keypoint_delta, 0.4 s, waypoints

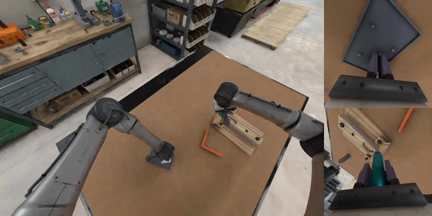R 343 531 288, 40 92 1, -92 40 -1, 34. L 18 750 85, 0 100 0, -11 0 99, 8. Base. Head 0 60. Camera 765, 0 87 50, 100 0 0

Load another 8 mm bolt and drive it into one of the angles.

R500499500469514500532486500 L500502500501500492499500508 B500500500
